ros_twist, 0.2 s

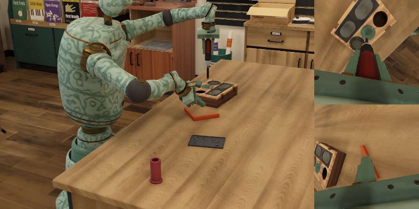R 551 -104 97, 61 42 -67, 12 -89 -45, 0. L 572 252 247, 0 0 -100, -100 -3 0, 31. Base. Camera 593 -1972 855, -12 92 -38, 99 12 -3

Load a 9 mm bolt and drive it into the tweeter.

right_twist: {linear: {x: 0.075, y: -0.218, z: -0.018}, angular: {x: 0.16, y: 1.28, z: -0.92}}
right_gripper: {position: 0.000}
left_twist: {linear: {x: 0.014, y: 0.111, z: -0.060}, angular: {x: 0.00, y: 0.01, z: 0.57}}
left_gripper: {position: 0.018}
cmd_vel: {linear: {x: 0.000, y: 0.000}, angular: {z: 0.00}}
